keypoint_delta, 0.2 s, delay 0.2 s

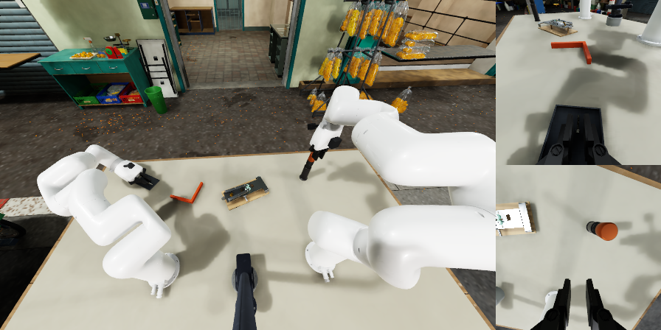R 308 514 507, 0 100 -1, 93 0 36, 21. L -588 777 553, 82 50 -29, -34 0 -94, 14. Camera 805, 0 76 65, 100 0 0

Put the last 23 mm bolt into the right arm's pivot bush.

R500500500 L501501500502500506498500494
